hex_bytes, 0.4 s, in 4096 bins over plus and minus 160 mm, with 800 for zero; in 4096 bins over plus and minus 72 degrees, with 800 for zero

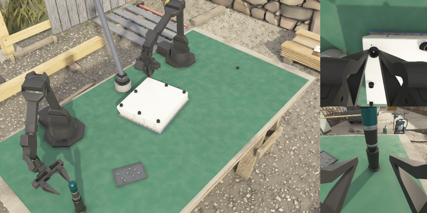R -416 1162 775, 76 34 -55, -58 1 -81, 60. L -80 1173 1562, 0 100 -1, 83 0 -56, 18. Camera 1271, -1 67 74, 100 1 0

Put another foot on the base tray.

80080080080080080018782B7C58E0800800800CB3
